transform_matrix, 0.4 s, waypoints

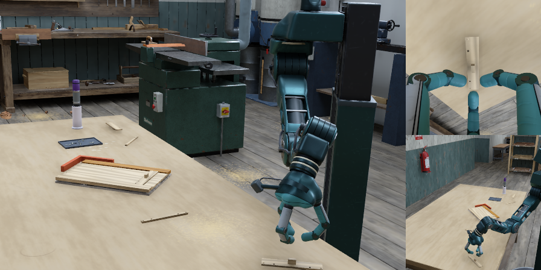R 49 589 62, 0 0 -100, -51 -86 0, 25, tips 0 -21 137, 18 10 136, -18 10 136. Base. Camera 102 1718 593, 14 -96 -26, -99 -15 3
matrix: 0.857 -0.515 0.000 0.049 -0.515 -0.857 0.000 0.589 0.000 0.000 -1.000 0.062; gripper: 0.025; thumb: 0.000 -0.021 0.137; index: 0.018 0.010 0.136; middle: -0.018 0.010 0.136
base: 0.000 0.000 0.000

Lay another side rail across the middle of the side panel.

matrix: 0.872 -0.490 -0.002 0.048 -0.490 -0.872 -0.001 0.589 -0.002 0.002 -1.000 0.005; gripper: 0.026; thumb: 0.000 -0.021 0.136; index: 0.017 0.010 0.136; middle: -0.018 0.011 0.137
